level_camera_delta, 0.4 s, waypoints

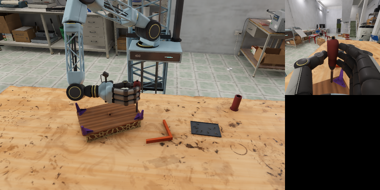R -28 501 784, 100 2 9, 9 3 -100, 29, tips 0 -27 175, 30 26 177, 0 26 177, -30 24 178. Camera 702, 1 56 83, 100 -2 0

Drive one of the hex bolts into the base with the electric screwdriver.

R500503501500500500485t500520492i500488496m500488496r500489497
